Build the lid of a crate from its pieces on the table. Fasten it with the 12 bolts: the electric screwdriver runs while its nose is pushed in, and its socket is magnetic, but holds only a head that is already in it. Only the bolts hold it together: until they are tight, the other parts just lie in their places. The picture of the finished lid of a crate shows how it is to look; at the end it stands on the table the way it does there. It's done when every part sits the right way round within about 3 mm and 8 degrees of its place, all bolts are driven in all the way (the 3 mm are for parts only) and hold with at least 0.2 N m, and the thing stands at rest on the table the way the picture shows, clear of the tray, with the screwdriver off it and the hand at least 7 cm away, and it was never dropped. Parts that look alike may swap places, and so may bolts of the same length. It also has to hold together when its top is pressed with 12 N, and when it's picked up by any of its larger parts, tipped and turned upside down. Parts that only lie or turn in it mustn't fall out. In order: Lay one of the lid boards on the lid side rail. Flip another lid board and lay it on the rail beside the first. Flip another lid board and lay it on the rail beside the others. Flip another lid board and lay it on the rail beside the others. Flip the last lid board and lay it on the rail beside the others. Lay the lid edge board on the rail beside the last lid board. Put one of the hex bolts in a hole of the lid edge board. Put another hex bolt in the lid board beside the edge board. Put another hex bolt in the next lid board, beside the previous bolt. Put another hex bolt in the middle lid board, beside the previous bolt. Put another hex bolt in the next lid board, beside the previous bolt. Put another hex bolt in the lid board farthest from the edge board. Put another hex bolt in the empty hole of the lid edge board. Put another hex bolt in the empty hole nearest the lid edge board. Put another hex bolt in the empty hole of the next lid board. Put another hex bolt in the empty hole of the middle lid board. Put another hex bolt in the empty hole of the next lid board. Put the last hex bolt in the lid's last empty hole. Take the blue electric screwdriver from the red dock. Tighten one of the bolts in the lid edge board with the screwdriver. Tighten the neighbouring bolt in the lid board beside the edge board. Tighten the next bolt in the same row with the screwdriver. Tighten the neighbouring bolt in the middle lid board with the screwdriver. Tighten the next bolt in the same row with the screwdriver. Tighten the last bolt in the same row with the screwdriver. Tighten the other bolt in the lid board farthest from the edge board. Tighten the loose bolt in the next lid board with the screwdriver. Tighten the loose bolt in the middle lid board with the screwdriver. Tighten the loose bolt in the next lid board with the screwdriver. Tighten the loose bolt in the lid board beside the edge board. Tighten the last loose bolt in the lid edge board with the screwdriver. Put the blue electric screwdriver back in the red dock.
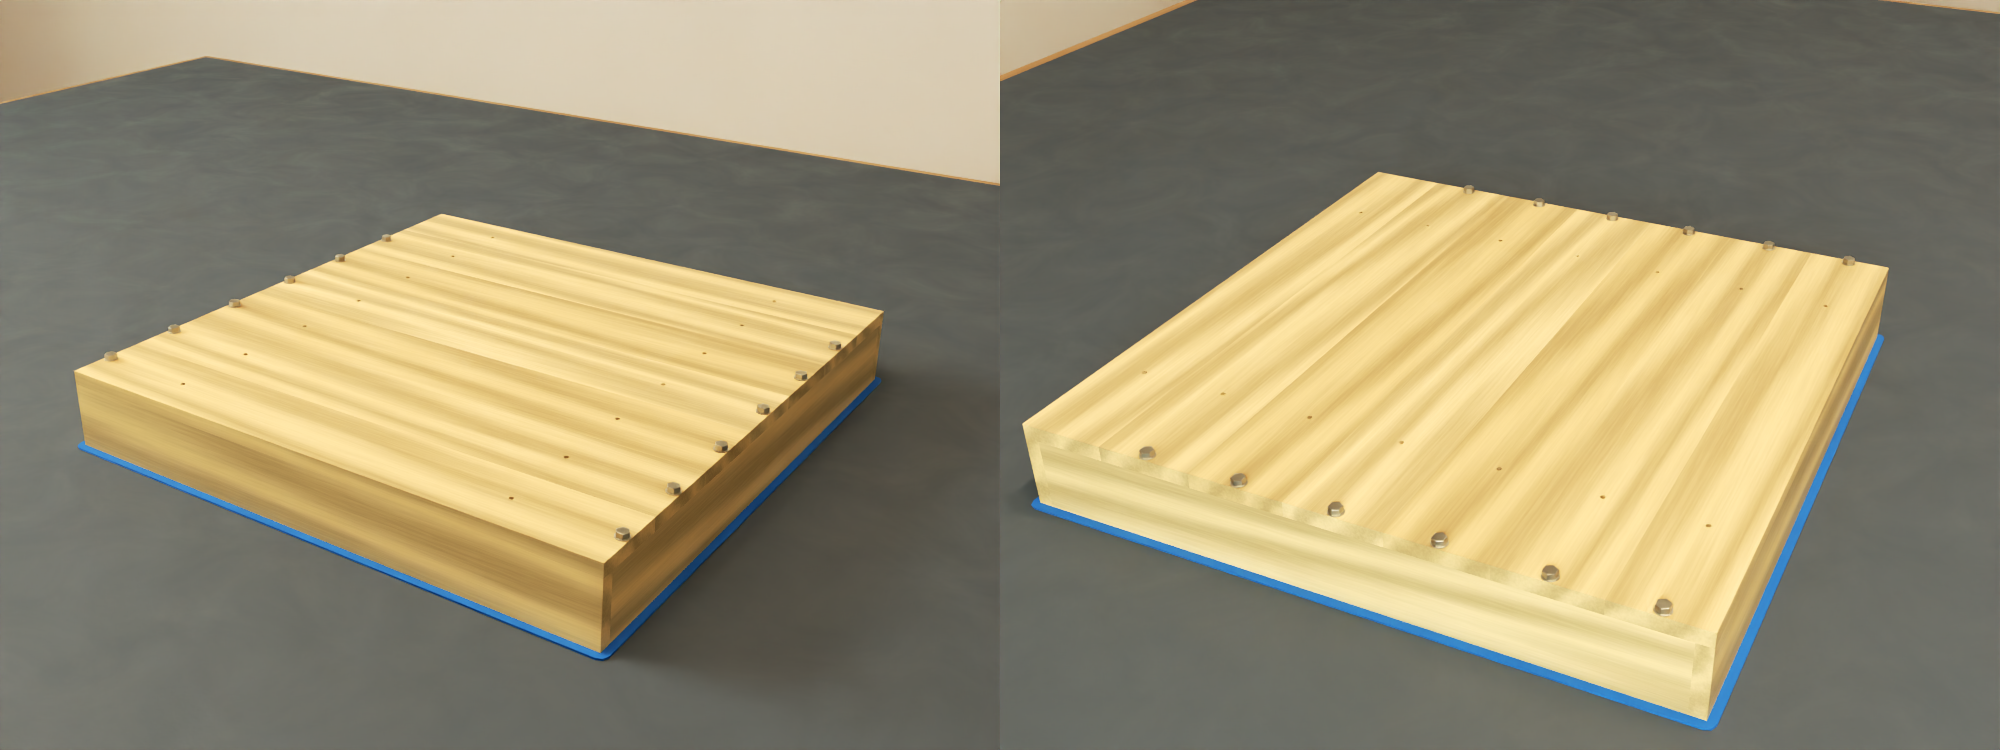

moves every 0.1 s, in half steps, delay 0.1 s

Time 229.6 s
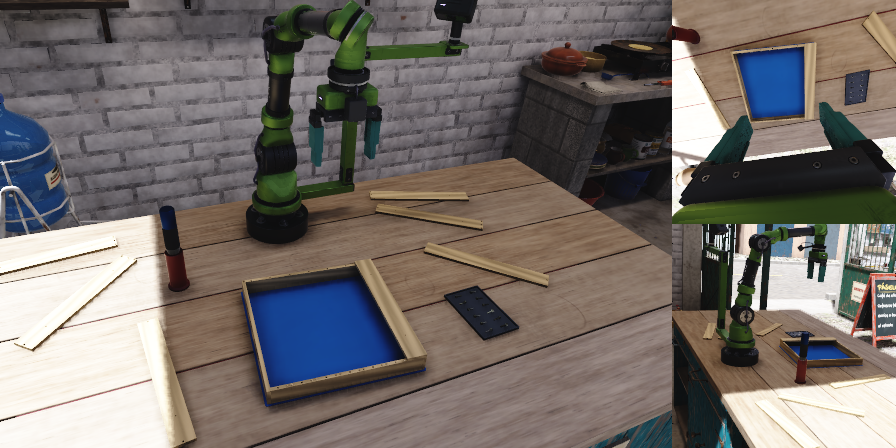C533 R508593452500600500592500538094e475554520

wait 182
R501498502
R504494503
R513496507500496500500
R527506513500494500500
R544524519500490500493
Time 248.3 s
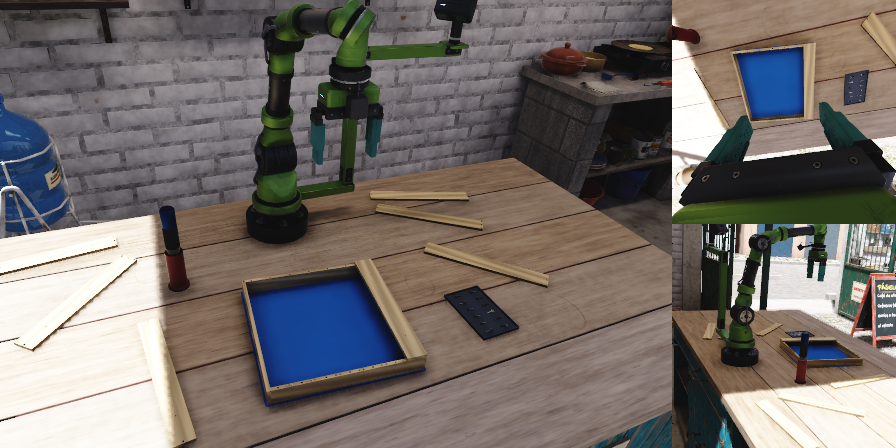C533 R509592453500600500592500539094e475554520

R560542527500486500500
R569556531500484500476
R572562534500484500500
R573564536500484500483
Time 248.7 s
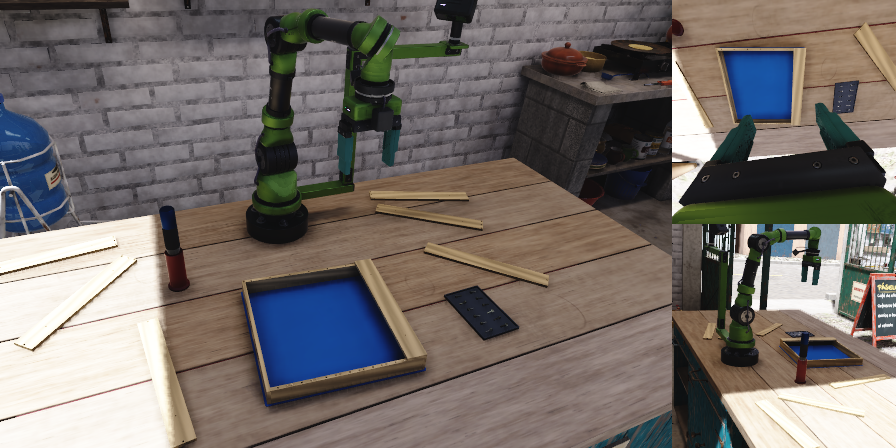C533 R521600458499600500588500548077e477554521

R573564536500484500500
R573564536499484498500
R573566536501482497500
R573566536502482499500
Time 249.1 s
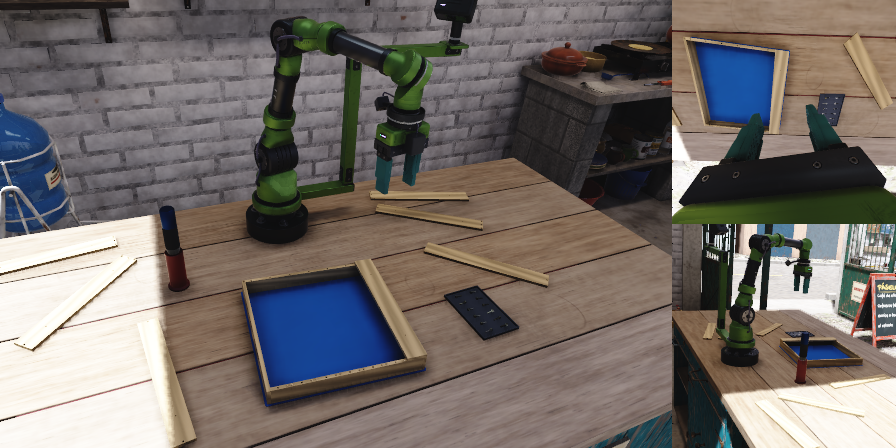C533 R537614466499600500581501558060e481555519

R572564534500482500500
R572562534499484498500
R575564535499484498500
R576564537500482500500
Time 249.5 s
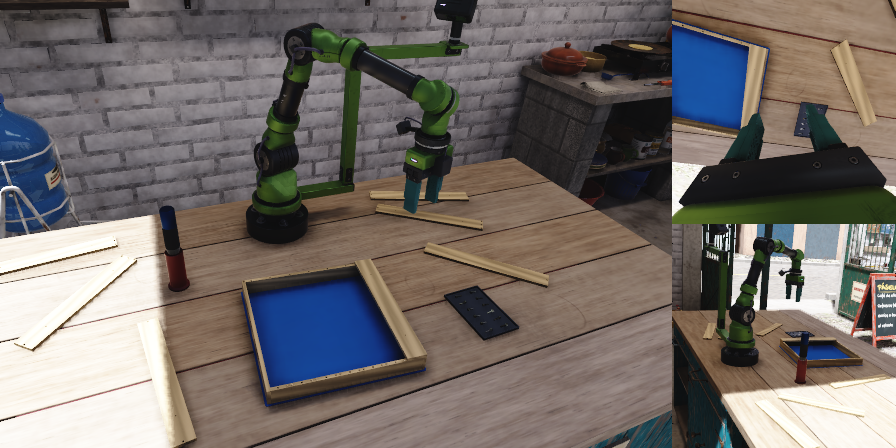C533 R553629474499600500573500568060e489558515

R573564536500482500500
R573564536499484498500
R574566533499484498500
R574566533499482498500
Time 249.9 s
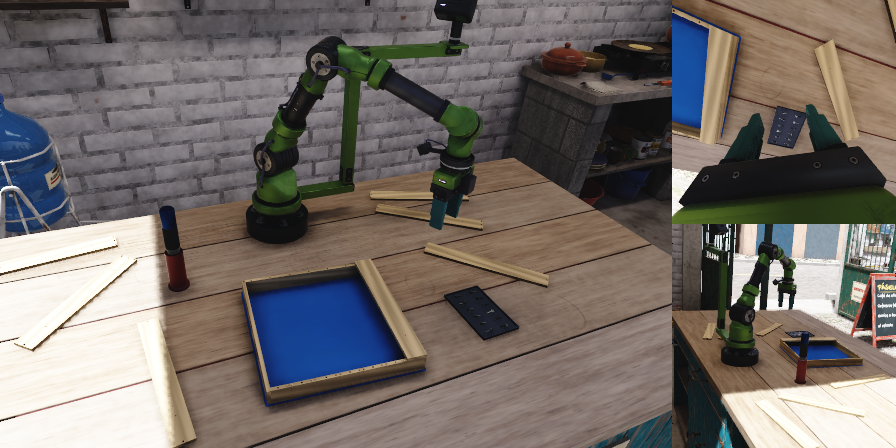C533 R569643482499600500564501577060e501564510

R573564536500482500500
R573562536502484499500
R572562534501484497500
R572562532499484498500
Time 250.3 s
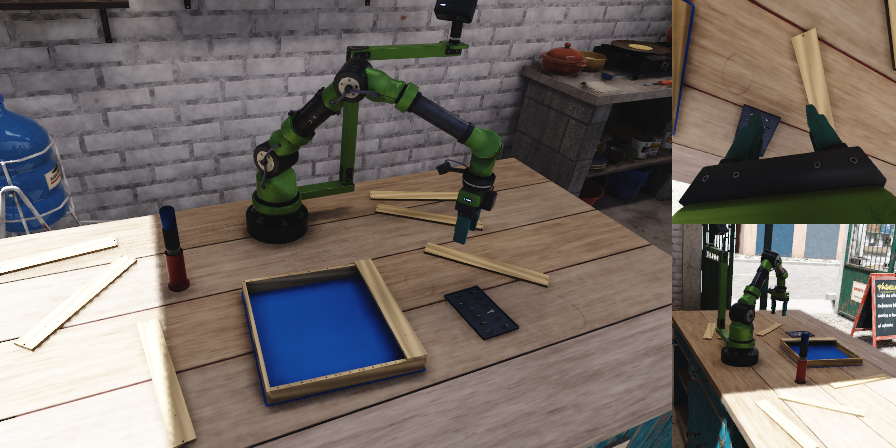C533 R586657489499600500553500585060e515574507

R571562530499484498500
R558558524499486498500
R543550518500490500500
R528536510500494500500
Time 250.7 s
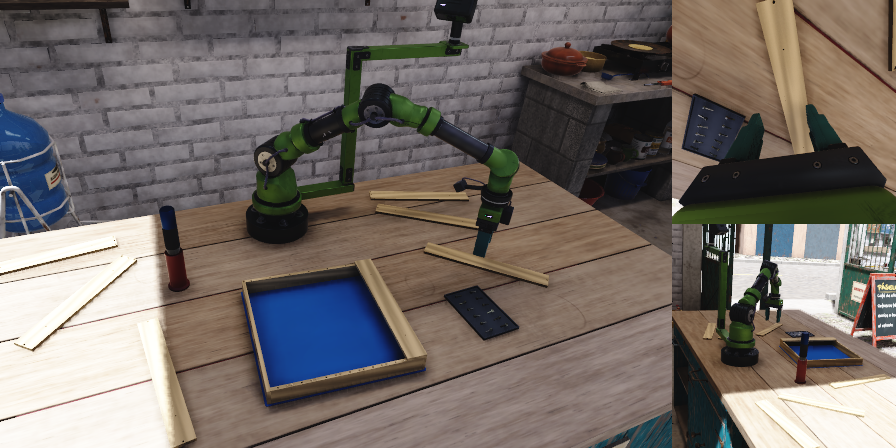C533 R601672497499600500542500591060e530590508

R514524504499496498500
R504512500
hold
R500500500
